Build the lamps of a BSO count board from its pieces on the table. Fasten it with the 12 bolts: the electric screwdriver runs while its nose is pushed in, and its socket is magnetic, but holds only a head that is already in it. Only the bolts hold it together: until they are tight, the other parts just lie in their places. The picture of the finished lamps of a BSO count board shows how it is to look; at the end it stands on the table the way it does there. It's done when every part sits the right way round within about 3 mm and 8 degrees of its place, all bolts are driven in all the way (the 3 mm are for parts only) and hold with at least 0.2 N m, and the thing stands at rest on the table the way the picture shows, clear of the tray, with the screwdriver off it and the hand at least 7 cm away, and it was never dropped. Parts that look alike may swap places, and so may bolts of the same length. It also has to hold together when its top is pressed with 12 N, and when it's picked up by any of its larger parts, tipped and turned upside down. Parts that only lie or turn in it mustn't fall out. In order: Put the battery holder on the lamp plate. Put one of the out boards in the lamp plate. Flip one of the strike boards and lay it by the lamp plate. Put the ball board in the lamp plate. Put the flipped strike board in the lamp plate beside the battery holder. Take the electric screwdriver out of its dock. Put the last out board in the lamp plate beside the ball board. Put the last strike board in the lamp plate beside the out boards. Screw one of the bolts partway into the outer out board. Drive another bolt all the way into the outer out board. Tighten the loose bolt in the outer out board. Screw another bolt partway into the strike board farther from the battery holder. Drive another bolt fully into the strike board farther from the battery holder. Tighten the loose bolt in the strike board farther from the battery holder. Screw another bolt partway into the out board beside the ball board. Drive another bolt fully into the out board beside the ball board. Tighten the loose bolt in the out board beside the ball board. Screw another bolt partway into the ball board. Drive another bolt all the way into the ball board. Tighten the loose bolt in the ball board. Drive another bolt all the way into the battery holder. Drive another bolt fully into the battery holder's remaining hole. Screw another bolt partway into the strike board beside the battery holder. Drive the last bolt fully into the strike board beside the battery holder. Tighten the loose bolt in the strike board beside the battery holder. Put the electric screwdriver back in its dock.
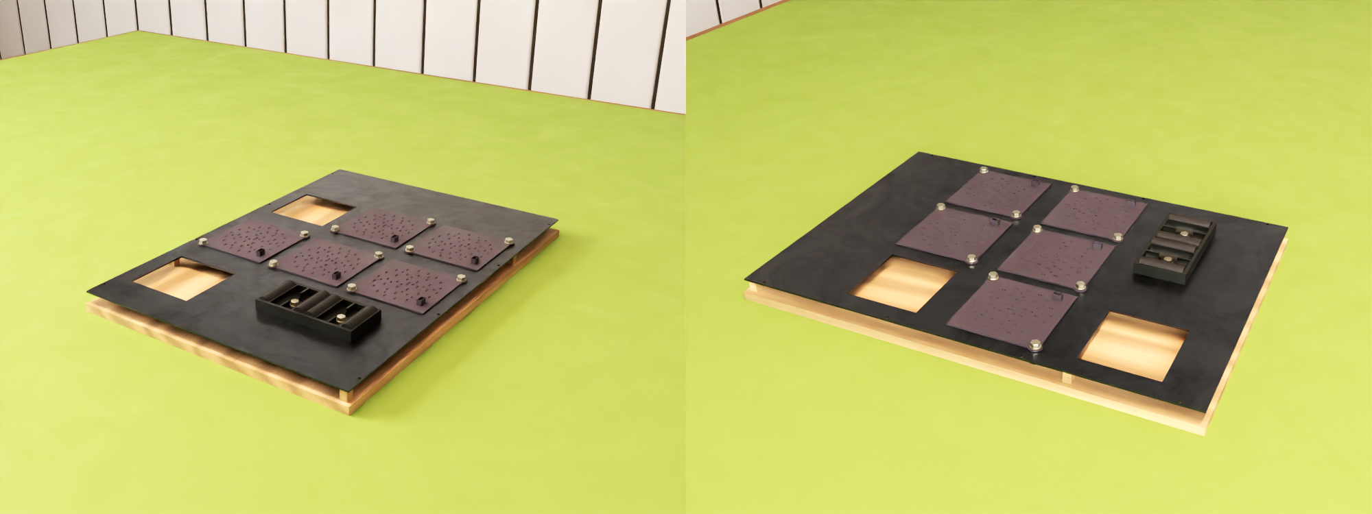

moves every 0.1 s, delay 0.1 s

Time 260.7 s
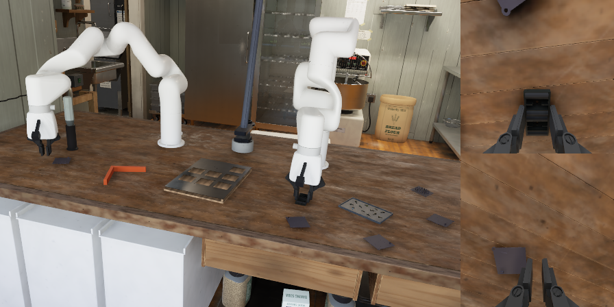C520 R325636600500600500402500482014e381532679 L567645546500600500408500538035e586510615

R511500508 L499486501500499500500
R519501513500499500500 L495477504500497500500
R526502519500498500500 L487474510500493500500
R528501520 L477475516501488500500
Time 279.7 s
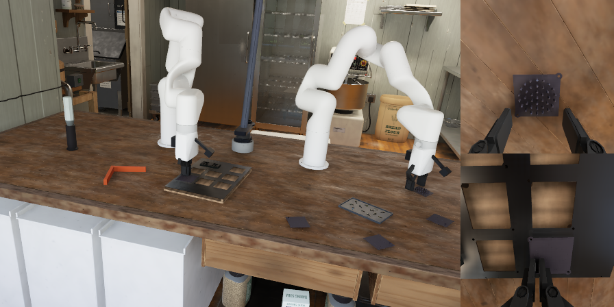C520 R463641579500600500463500407005e454513657 L680647581500600500419500441072e633520646

hold
hold
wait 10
R500500500500500500514 L500500500500500500497
R500500500500500500506 L500500500500500500507
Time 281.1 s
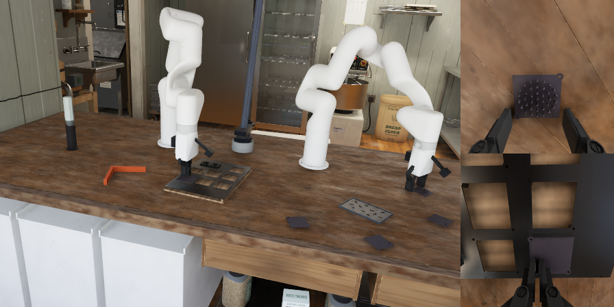C520 R463641579500600500463500407005e454513657 L680647581500600500419500441072e633520646

hold
hold
L500500500500500500496
hold
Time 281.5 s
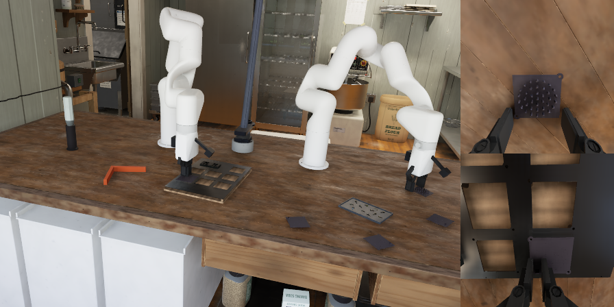C520 R463641579500600500463500407012e454513657 L680647581500600500419500442069e633520646

L500500500500500500493
hold
L500500500500500500496
hold
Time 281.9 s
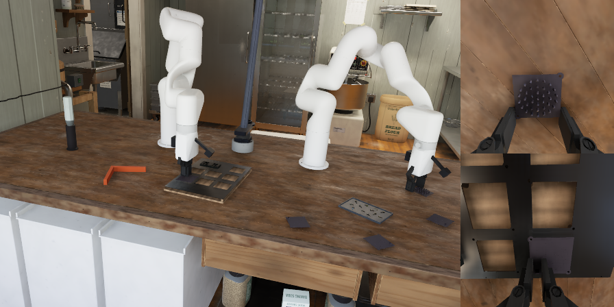C520 R463641579500600500463500407012e454513657 L680647581500600500419500442062e633520646

hold
hold
L500500500500499500490
hold
hold
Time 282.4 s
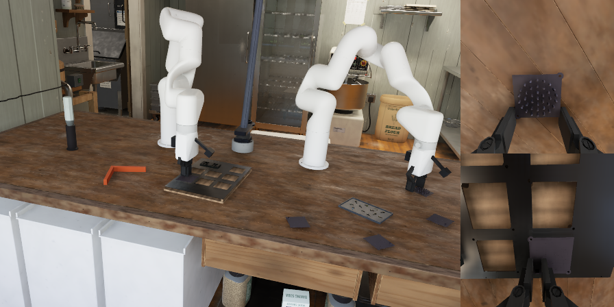C520 R463641579500600500463500407012e454513657 L680647581500600500419500441062e633520646

hold
hold
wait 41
R500495499500500499500 L500495500500501500500
R501486498499500498500 L499485499500502500500
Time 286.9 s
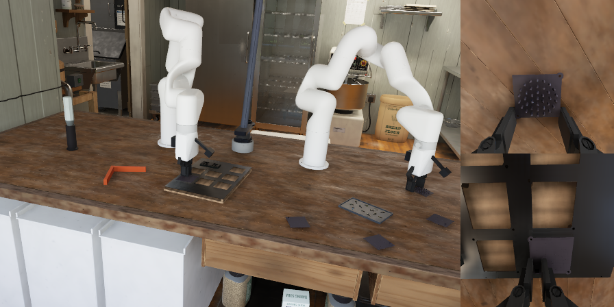C520 R463641579500600500463500407012e453513658 L680647581500600500419500441061e632520646

R503478494497499493540 L495476495500504500500
R506475490495499485540 L489472491500507500500
R509475484492499477540 L482471487500511500500
R512478480490498471540 L476471483500515501500
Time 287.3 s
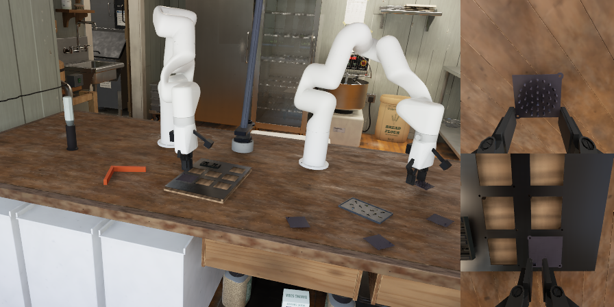C520 R465632575516598494464500407022e443510662 L677636578501600500415501448061e623515647

R512480479489498468540 L473470480499518501500
R512481481489499467533 L473472480499518500500
R511482486488499466500 L473474479499518500500e501506519
R508482491488499466500 L472475478499518501500
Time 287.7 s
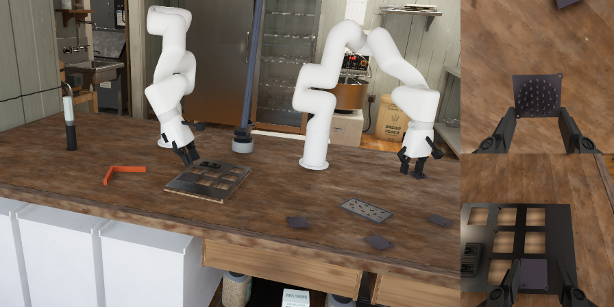C520 R470623567560578480467502406058e441510659 L665624569501600498404500472061e619516654

R505481497489499466500 L472475479499518501500
R503481502489499466500e509511471 L471476479499518500500
R503482507490499466500 L472478480498518500500
R504482510490498465500 L470478480498518501500
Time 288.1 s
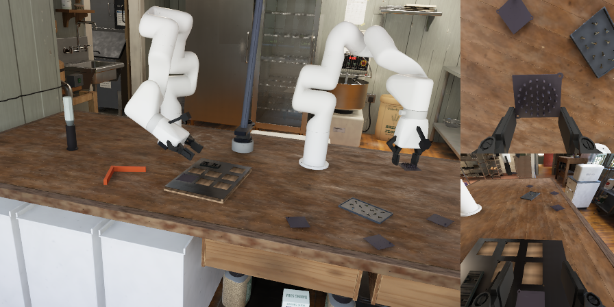C520 R473615567588537471469501405069e444514649 L653613561500600496400500499061e621518659

R506484509491498469500 L469480480498518501500
R511488506494499476500 L469482481498518501500
R512492503496499484500 L469483482497518501500e513506500
R510497501 L469484482497518502500
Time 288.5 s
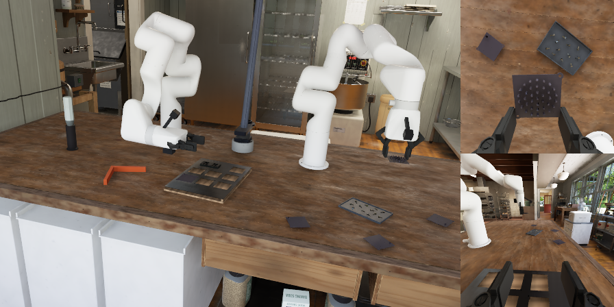C520 R476609569596497471471501404069e445521636 L640605552498600493403500526061e625520660

R506499499 L468485483496518502500
L467486484496517502500
L466489485496517503500
L466490486496517503500
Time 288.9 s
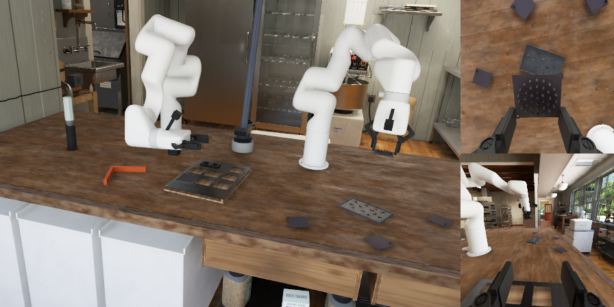C520 R478608569596493471471501404069e446522635 L625598545493599489414500551061e630522657

L467491487496517504500
L465492488495517504500
L464494489495517505500e515507491
L463495490495517506500
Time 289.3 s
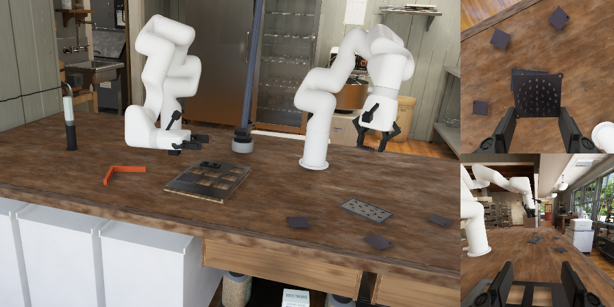C520 R478608569596493471471501404069e446522635 L610595540484598485430499571061e635524653

L463495491495516506500
L462496492495516507500
L462498494496516508500
L462499495496515509500
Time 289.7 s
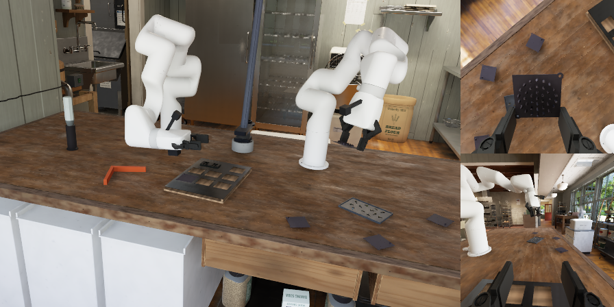C520 R478608569596493471471502404069e446522635 L594593536471594484450499587061e641526647

L460499496496515509500e516510481
L459501498496515510500
L460502499496514511500
L459503502497514512500
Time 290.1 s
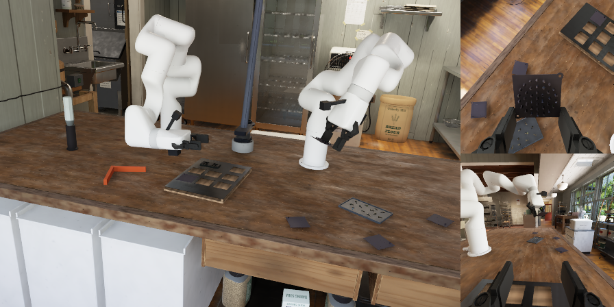C520 R478608569596493471471502404069e446522635 L576593534455588488471499596061e647530638

L458504504497513512500
L458506506497512513500
L458508507498511514500e516521473
L458509508499511515500
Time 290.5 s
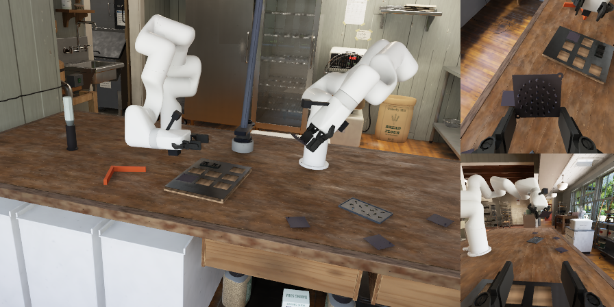C520 R478608569596493471471501404069e446522635 L558595536437578495491499600061e653537627

L458510510499511515500
L458511512500510515500
L459512514501508516500
L460513516501507516500
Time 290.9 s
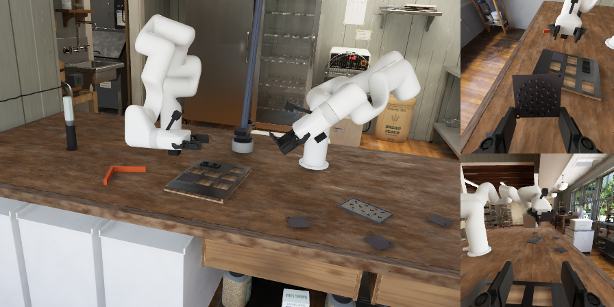C520 R478608569596493471471501404069e446522635 L539599541422562507508499600061e657548613

L459515518501507517500
L460515519502506517500
L461516521503505517500
L461516522503505518500
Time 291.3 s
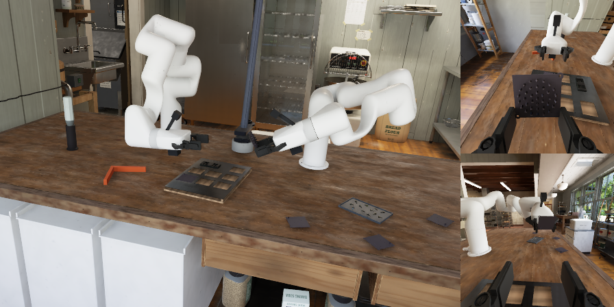C520 R478608569596493471471501404069e446522635 L522606549410540517518499598061e658565598

L461517523503504518500
L463516523504503517500
L463515523504503516500
L468512518503502513500
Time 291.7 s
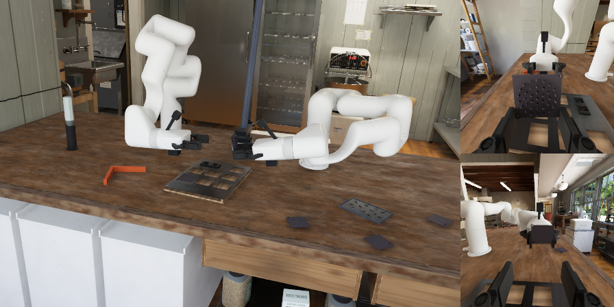C520 R478608569596493471471501404069e446522635 L505612559404514525526499597061e653590588

L471510516502502510500
L476507511502501507500
L482504507
L488501504500499501500
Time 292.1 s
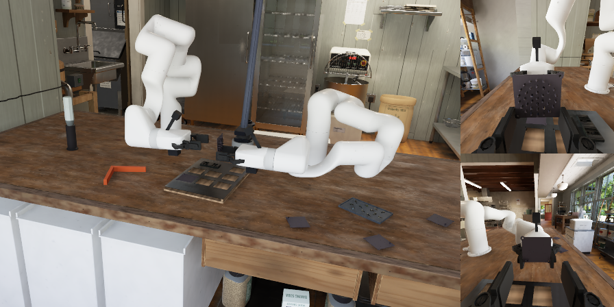C520 R478608569596493471471501404069e446522635 L493616565404500528528500596061e645603583

L494500503
L498500501500500500500
hold
hold
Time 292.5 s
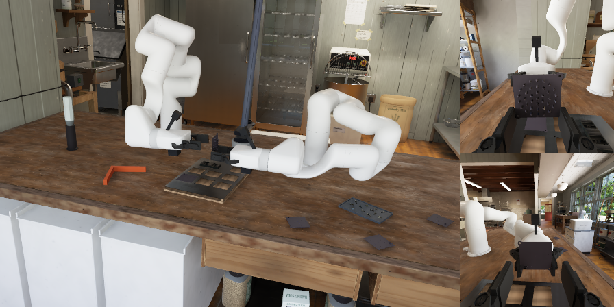C520 R478608569596493471471501404069e446522635 L490616566404500527527500596061e644604582

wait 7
R501500500
R507499499
R514498498
R516498497
